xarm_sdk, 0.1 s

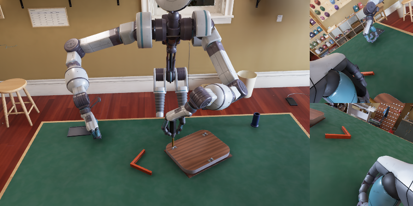R 543 -486 773, -7 22 -97, 98 21 -3, 0, tips 24 49 133, 28 65 135, 9 55 83. L 709 -43 928, 1 -4 -100, -2 100 -4, 23, tips 23 -38 153, 34 -81 154, 9 -81 154. Base. Camera 1793 -144 1795, -85 0 -53, 2 100 -3
right.set_servo_cartesian([542.9, -486.4, 772.6, -178.4, -13.1, 101.6])
right.set_gripper_position(0)
right.move_thumb(23.9, 48.9, 132.6)
right.move_index(27.9, 64.7, 134.8)
right.move_middle(8.5, 55.1, 82.8)
left.set_servo_cartesian([709.3, -42.9, 928.2, -177.6, 0.3, -179.0])
left.set_gripper_position(162)
left.move_thumb(23.3, -38.0, 152.9)
left.move_index(34.2, -81.3, 154.4)
left.move_middle(8.8, -81.0, 154.0)
base.move(0.0, 0.0, 0.0)

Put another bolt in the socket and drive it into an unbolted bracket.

right.set_servo_cartesian([542.6, -486.5, 772.2, -178.4, -13.1, 101.6])
right.set_gripper_position(2)
right.move_thumb(25.0, 51.8, 131.2)
right.move_index(27.9, 62.4, 133.8)
right.move_middle(8.4, 54.3, 83.3)
left.set_servo_cartesian([709.3, -42.9, 937.2, -177.5, 0.3, -178.9])
left.set_gripper_position(58)
left.move_thumb(24.2, -64.4, 143.9)
left.move_index(31.9, -67.7, 150.3)
left.move_middle(8.2, -69.5, 150.0)
base.move(0.0, -0.1, 0.0)
